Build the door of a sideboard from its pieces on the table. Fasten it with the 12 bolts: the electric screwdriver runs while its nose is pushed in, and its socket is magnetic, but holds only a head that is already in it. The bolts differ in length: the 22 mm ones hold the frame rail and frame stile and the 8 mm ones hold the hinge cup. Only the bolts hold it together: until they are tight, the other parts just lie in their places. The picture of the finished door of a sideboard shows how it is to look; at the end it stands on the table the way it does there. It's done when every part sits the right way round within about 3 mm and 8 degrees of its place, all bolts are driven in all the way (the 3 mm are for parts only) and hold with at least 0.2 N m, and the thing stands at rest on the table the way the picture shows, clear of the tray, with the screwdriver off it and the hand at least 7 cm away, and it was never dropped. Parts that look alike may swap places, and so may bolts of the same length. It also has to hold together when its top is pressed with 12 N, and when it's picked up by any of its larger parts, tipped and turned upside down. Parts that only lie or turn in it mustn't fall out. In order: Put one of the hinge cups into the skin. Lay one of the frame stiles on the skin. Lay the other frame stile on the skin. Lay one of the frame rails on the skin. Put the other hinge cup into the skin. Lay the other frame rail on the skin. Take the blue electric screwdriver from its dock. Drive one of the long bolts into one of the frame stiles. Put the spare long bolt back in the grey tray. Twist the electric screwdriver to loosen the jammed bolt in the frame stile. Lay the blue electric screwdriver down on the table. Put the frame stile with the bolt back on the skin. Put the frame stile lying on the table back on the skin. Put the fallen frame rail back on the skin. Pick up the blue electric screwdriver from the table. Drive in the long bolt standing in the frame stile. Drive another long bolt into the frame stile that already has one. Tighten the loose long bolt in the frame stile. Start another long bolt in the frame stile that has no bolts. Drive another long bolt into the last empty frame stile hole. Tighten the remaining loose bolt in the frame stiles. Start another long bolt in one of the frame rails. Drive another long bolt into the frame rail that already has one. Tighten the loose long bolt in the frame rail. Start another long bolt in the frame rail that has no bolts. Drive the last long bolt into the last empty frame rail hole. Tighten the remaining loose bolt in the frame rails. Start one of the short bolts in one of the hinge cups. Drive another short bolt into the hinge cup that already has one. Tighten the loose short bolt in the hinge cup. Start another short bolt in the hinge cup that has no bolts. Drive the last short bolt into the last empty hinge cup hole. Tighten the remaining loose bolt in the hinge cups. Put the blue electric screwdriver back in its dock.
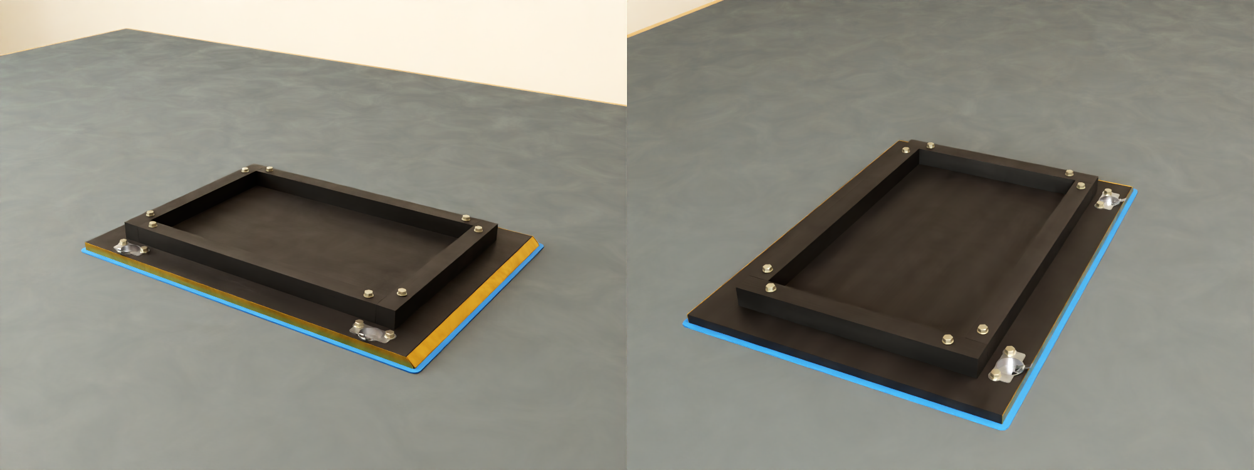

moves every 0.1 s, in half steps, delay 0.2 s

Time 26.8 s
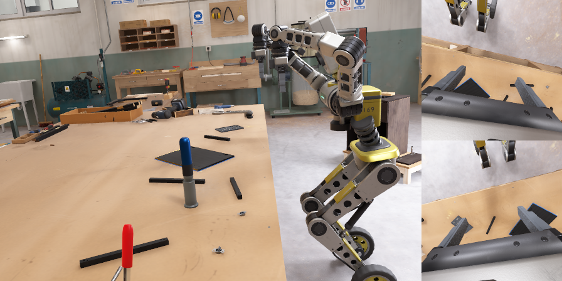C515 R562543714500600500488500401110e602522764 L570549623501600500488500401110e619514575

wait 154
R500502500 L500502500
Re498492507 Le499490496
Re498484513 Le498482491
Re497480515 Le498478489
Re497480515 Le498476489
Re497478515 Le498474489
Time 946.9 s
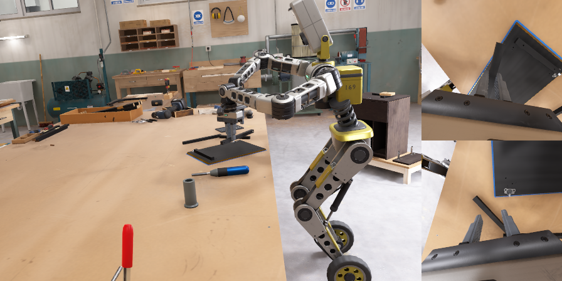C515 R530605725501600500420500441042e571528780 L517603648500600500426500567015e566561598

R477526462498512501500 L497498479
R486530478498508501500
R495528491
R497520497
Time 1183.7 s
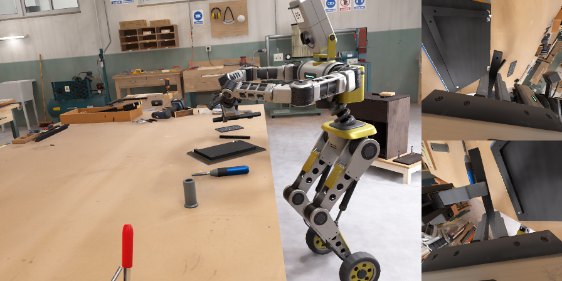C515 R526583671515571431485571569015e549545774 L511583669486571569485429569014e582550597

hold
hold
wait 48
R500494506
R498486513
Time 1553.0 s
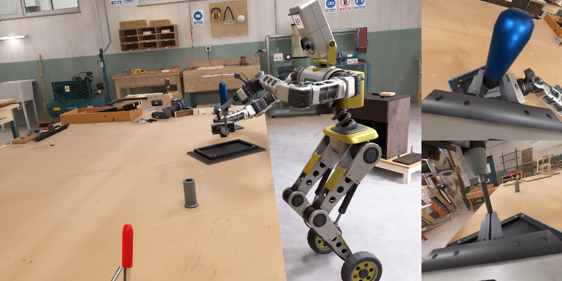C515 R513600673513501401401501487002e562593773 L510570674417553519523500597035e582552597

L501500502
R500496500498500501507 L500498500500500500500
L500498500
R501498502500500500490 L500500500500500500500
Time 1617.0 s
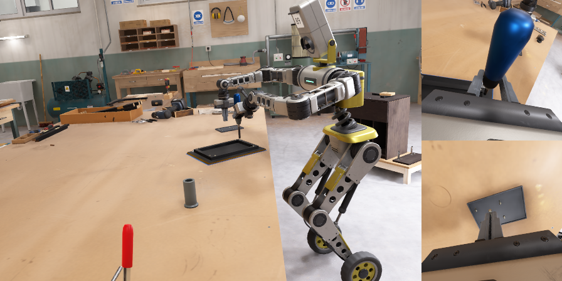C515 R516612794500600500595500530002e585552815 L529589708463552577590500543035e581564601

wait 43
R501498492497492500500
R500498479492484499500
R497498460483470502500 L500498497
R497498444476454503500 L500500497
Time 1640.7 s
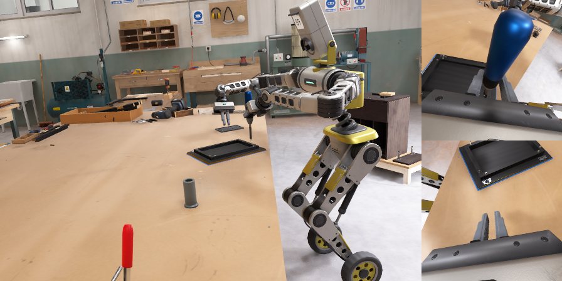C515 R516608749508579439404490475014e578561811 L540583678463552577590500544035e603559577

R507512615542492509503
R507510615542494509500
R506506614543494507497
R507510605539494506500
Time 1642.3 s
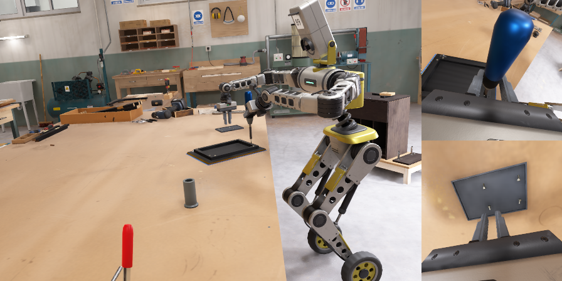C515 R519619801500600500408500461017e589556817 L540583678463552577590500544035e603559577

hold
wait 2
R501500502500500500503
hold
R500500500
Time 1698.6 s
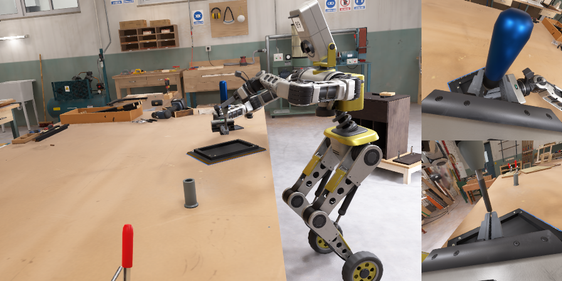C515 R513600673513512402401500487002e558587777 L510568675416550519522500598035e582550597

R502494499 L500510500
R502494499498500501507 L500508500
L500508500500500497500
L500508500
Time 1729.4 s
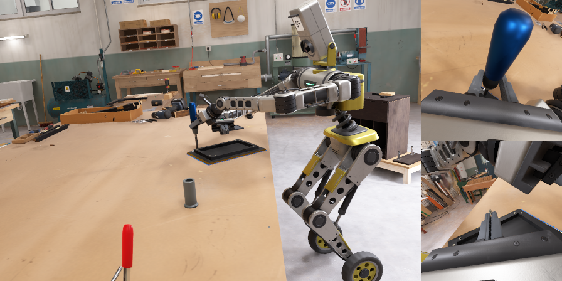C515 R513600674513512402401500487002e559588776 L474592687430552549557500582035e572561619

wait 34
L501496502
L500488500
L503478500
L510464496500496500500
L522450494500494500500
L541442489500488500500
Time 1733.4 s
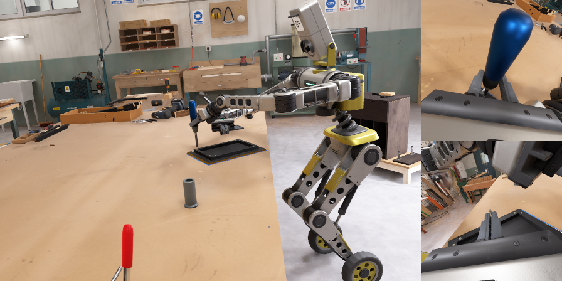C515 R513600674513512402401500487002e559588776 L474589687430552549557500582035e572560619

L559444483500484500500
L570444479501480502500
L577446479501478502500
L580446479501476502500
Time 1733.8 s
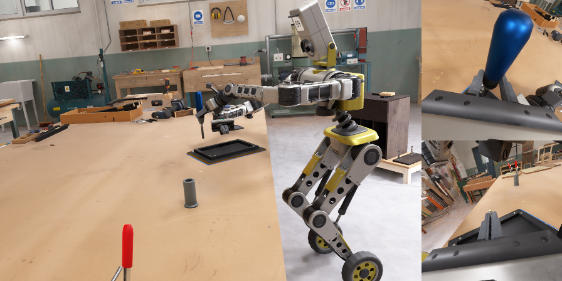C515 R513600674513512402401500487002e559588776 L484578684425552541548500588035e574552611

L581444477500476503500
L575448477498478501500
L568454481500480500500
L554470485501484502500e512476490
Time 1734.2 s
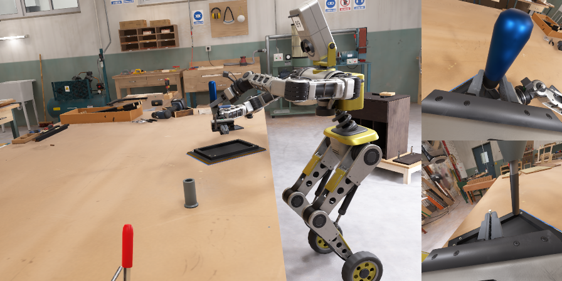C515 R513600674513512402401500487002e559588776 L501566679418550528533500595035e579547602

L538488489501488502500
L520502493
L506504498
L502504499
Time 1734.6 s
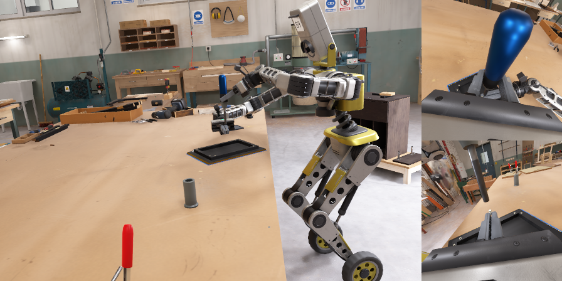C515 R513600674513512402401500487002e559589777 L511562676416550520522500597035e582542599

hold
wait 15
L500500500
L499504498
L497510497
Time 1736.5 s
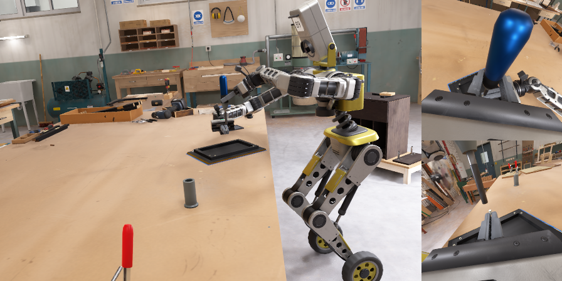C515 R513600674513512402401500487002e559589777 L511563676416550520522500597035e582543598

L496514493
L498516494
L499514496
L499510498
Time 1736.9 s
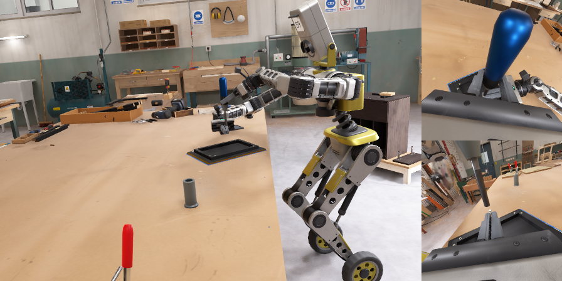C515 R513600674513512402401500487002e559589777 L510565675416550520522500597035e582544598

L500508500
L500506500
L501506502
L500508500
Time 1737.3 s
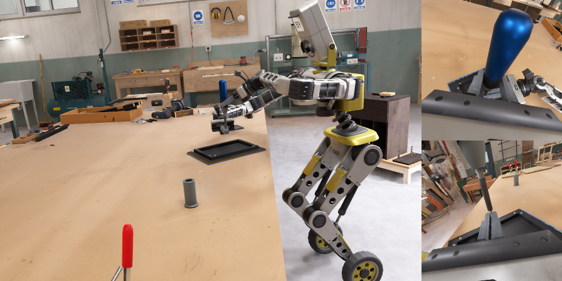C515 R513600674513512402401500487002e559589777 L510568675416550520522500597035e582546597

L502510499
L502510499
L501510502500500497500
L501512502
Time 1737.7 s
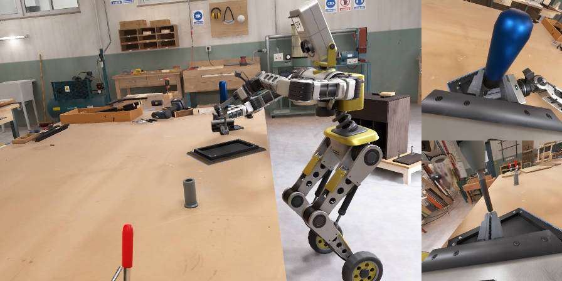C515 R513601674513513402401500487002e559589777 L510569675416550520522500597035e582547597

hold
hold
R499492498
hold
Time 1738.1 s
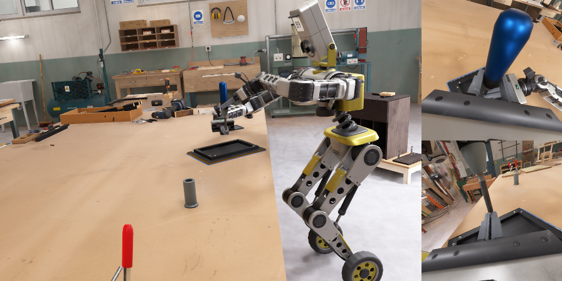C515 R513601674513513402401500487002e559589777 L510570675416550519522500597035e582547597

hold
hold
L501502502
L501500502500500500500
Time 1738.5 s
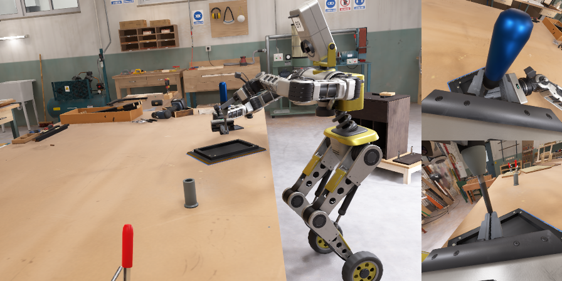C515 R513600674513513402401500487002e559588777 L510570675416550519522500598035e582547597

L501498502
hold
hold
hold
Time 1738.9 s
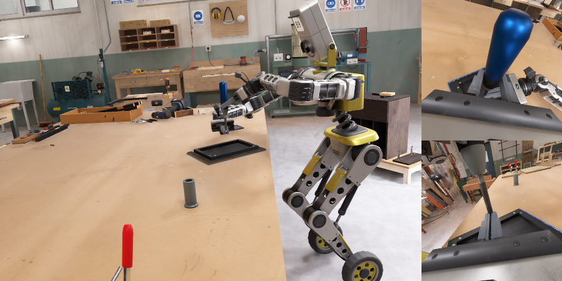C515 R513600674513512402401500487002e559588776 L510569675415550519522500598035e582547597

hold
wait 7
R500498500499500498512
hold
hold
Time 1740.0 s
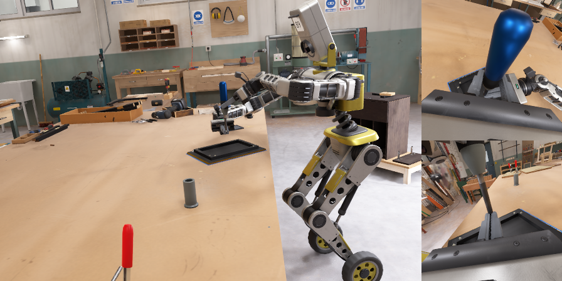C515 R513600674513512402401500487002e559589776 L510569675416550519522500598035e582547597

L500494500501500502500
L500492500
L500492500
hold
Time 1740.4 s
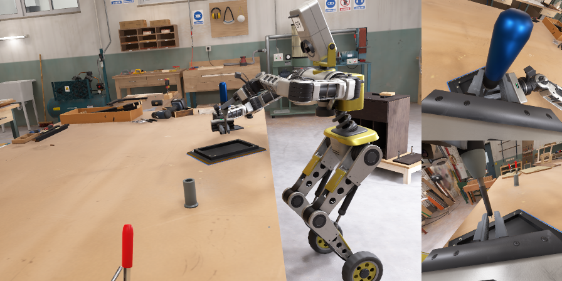C515 R513600673513512402401501487014e559589776 L510570675416550519522500598035e582547597

hold
L500496500
hold
hold
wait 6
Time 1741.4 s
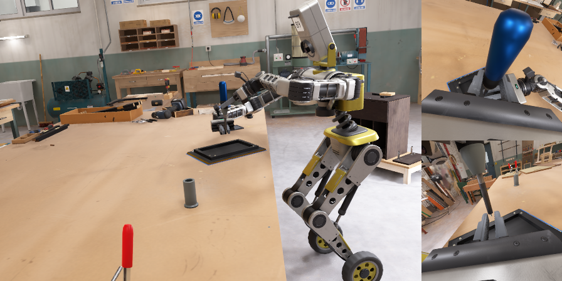C515 R513600674513512402401501487014e559589776 L510569675416550519522500598035e582547597

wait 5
R500500503
R501498510 L502494499
R500498524502500499500 L497492500
R500498543508502491500 L490490501500502500500
R501502560516506478500 L474496504500506500500e497494505
R504506568524508463500 L450506506501508502500
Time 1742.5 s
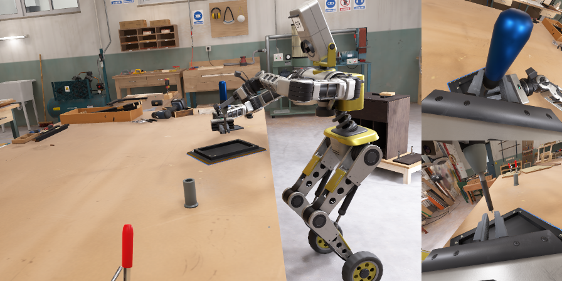C515 R513600677513513402401502487014e559588778 L510568675416550519522500597035e582547597

R509510574533512450500 L428518509500512500500
R510512579540518442500 L410530512500516500500
R511512583541522441500 L401532514500516503500e474516541
R512512585543528439500 L400532513500516503500
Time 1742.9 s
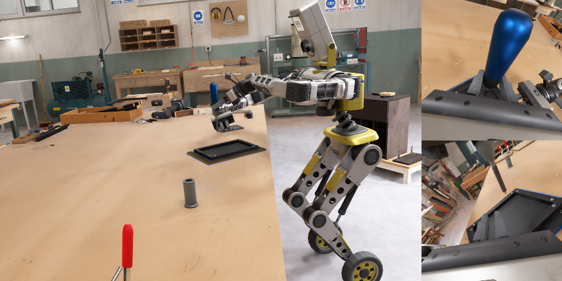C515 R514601692511529405405532498014e562580789 L497571676418551526529499596035e580548600

R512512585542532442500 L404532512500516503500
R515516585542536442500 L411536511500516500500
R514514586542538445500 L426532509501514502500
R511512589541542449500 L447532506501508502500
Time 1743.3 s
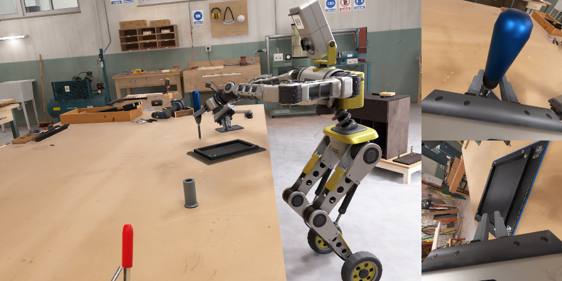C515 R516604710509553415430564532014e567567800 L476578679421550535541500591035e574551610

R511512589540546452500 L467532502500504503500
R515510588542550453500 L486522502
R515508588541554459500 L497512500
R515508588541556462500
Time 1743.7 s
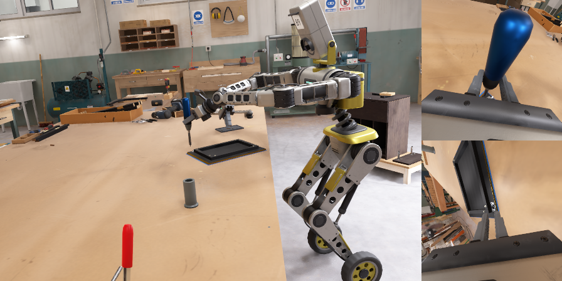C515 R518606726508570429466569564014e572559806 L466585680423550539546500589035e571556621

R513510589539560466500
R513512589539562469500
R513512589539564474500
R512512590538566477500
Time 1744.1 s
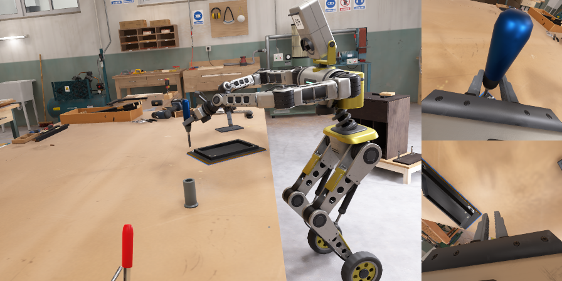C515 R521608745505587450516548586014e579554811 L466587680423550540546500589035e571557622

R513508592537566481500
R513506592536568487500
R512508587535566491500
R513514576532560494500e521508509
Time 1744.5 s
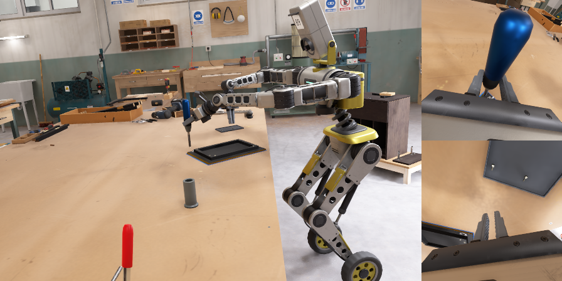C515 R524611767502597477567515573014e585553815 L466587680423550540546500589035e571557622

R511522562526548496500
R508528540517532498500
R504530520508516501500
R502524506
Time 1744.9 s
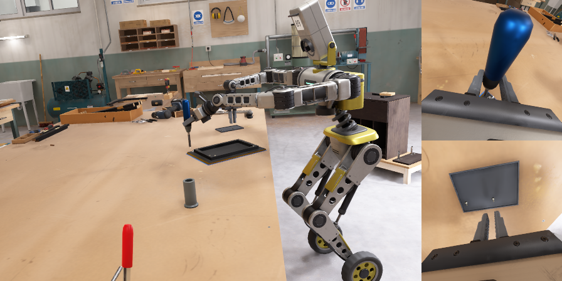C515 R526614781501600496589501545014e590554817 L466587680423550540546500589035e571557622

R500514500
R499504498500500500500
hold
R500500500
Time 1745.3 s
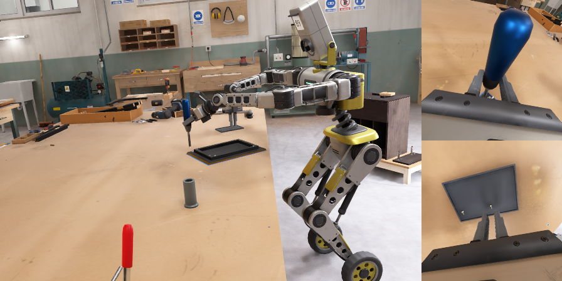C515 R527619784500600500592500538014e590554817 L466587680423550540546500589035e571557622

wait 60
R501502502 L503498503
R500508503 L504500505
R500514506 L508500509
R500518506 L509502513
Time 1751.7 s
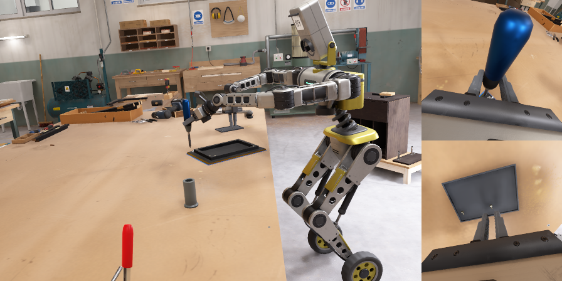C515 R527619784500600500592500538014e590554817 L466587680423550540546500589035e571557622

R501516504 L510502515
R500512503 L509504513
R500510503 L505510509
R500510500 L502514506
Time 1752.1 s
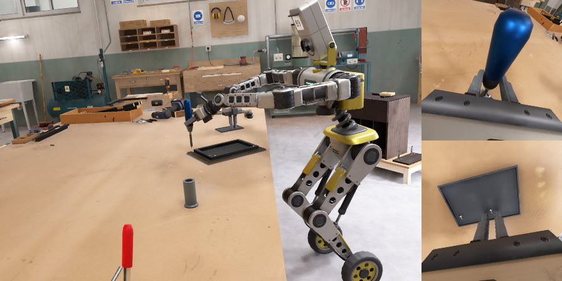C515 R527623785500600500592499538014e590555817 L468588683423550540546500589035e571557622

R500506500 L501516502
R500504500500500500497 L502512499
L502510499
L500506500
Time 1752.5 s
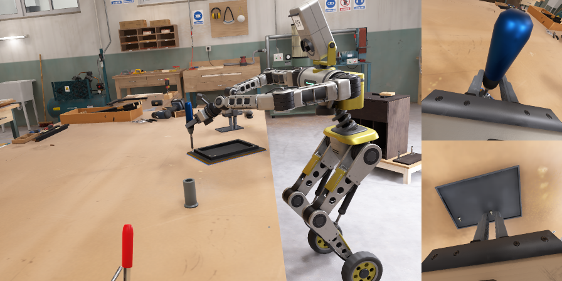C515 R526624785500600500592500538014e589555817 L469591684423550540546500589035e571559622

R501502502500500500497 L500504500
L500502500
R501502502500500500497 L500502500
hold
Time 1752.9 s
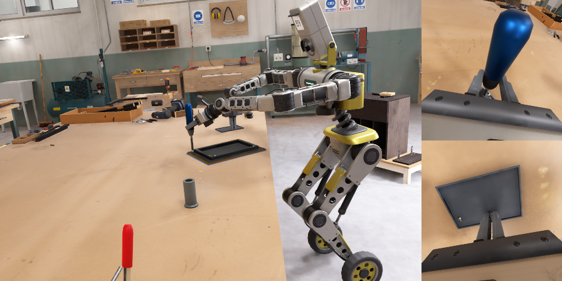C515 R526624785500600500592500538005e589555817 L468593684423550540546500589035e571560622

L500500500
hold
L502500499
R500502500500500500507
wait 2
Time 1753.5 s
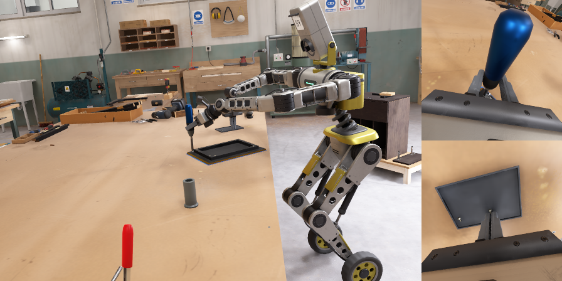C515 R527624785500600500592500538002e590555817 L469593684423550540546500589035e571560622

hold
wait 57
R500498500
R500490500
R502474499 L500498500
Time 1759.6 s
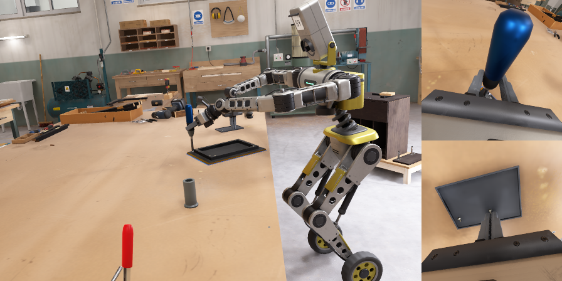C515 R527624785500600500592500538002e590555817 L469593684423550540546500589035e571560622

R502458496500498500500 L500498500
R500450484496490498500 L500500500
R495454470489478499500
R492464451482464500500 L500500500
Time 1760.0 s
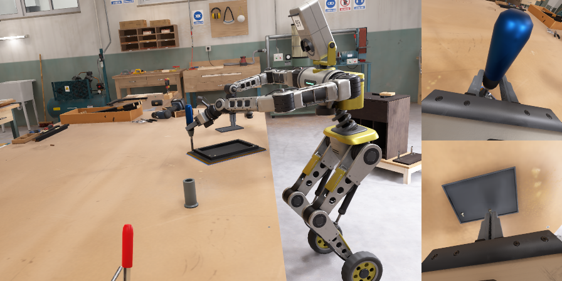C515 R527618784500600500592500540002e590555817 L468593684423550540546500589035e571560622

R489478430473450502500 L500500500
R489488414468440506500
R490494409465436509500 L500502500
R490494409464436513500
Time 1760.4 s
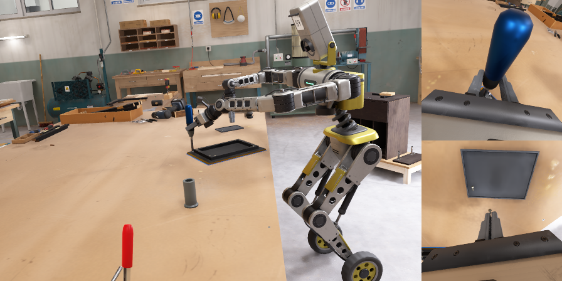C515 R525611772502599485576509564002e588554816 L469594684423550540546500589035e571561622

R488492407463436519500 L500504500
R488490404462438523500 L500506500
R488490404461440526500e470504481 L500510500
R488492407462442530500 L500512500
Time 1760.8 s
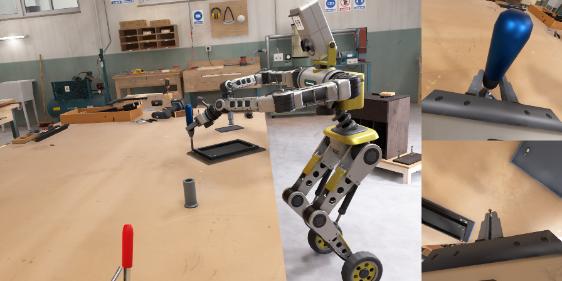C515 R523610753505592461537535586002e582555813 L469594684423550540546500589035e571561622

R488494410462444533500 L500512500499500498500
R491494410462446536500
R490492409460448540500
R488490407461452544500 L500510500
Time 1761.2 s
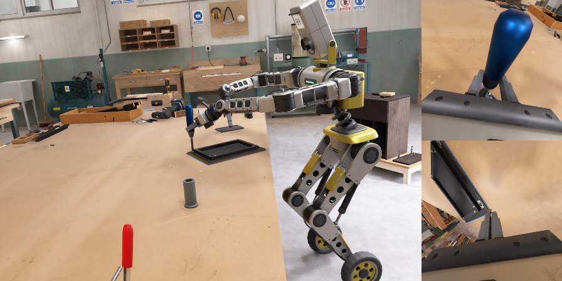C515 R521608733508579439490561578002e575558809 L469594684423550540546501589035e571560622

R485490410461456547500 L500512500500500497500
R487488411460458548500e470534468
R489488411459460551500
R487486411459464554500
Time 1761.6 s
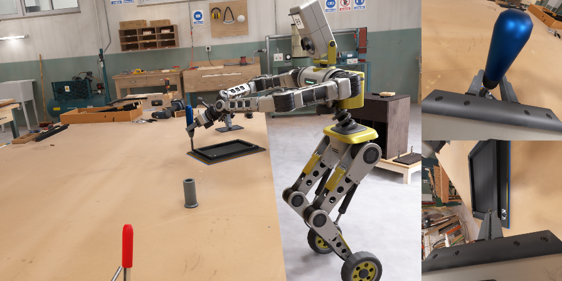C515 R518606713509561422445569548002e569564803 L469595684423550540546500589035e571560622

R485486412458470555500
R486490414458474558500 L502512499
R488490413459476559500
R488488415460480558500
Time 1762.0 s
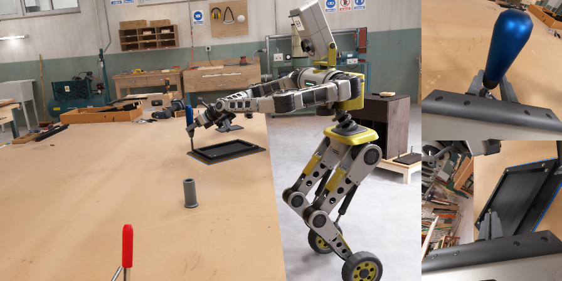C515 R516603694511539409414550511002e563574794 L469595684423550540546500589035e571561622

R490488424464486553500 L500512500
R491490441471492543500
R494494463481496530500 L500512500
R496498480490498516500
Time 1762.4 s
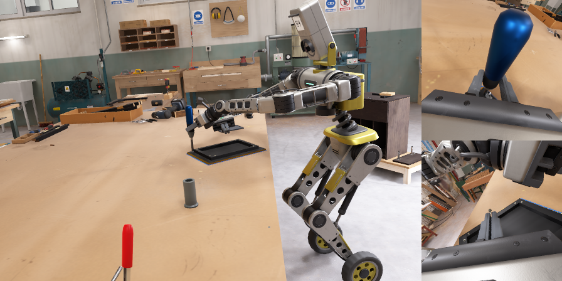C515 R514601679513519403402516490002e560587781 L469595684423550540546500589035e571562622

R499500493495498507500
L500512500
R500502500 L500512500497500497500
hold
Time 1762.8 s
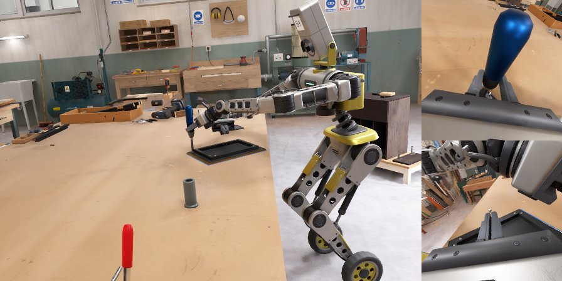C515 R513600673513512402401500487002e560591775 L469595684423550540546500589035e571562622

L500512500
hold
hold
hold
